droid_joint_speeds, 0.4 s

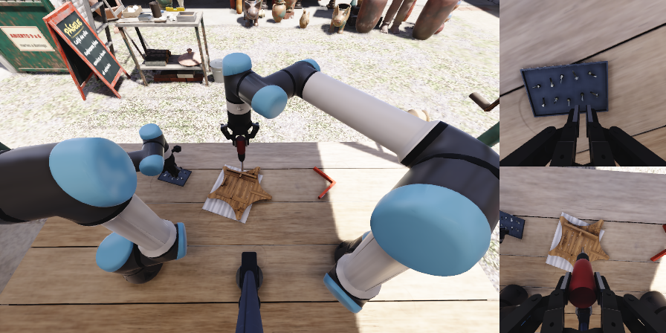R joints 38 9 84 92 90 35, 412 29 328, 0 0 -100, 5 -100 0, 34. L joints -13 0 137 137 90 144, 447 369 61, 0 0 -100, -39 -92 0, 9. Camera -87 -1 855, 59 0 -81, -1 -100 0

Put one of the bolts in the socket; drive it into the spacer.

[0.00, 0.00, 0.00, 0.00, 0.00, 0.00, 1.00, 0.00, 0.01, 0.00, 0.01, 0.00, 0.16, 0.89]
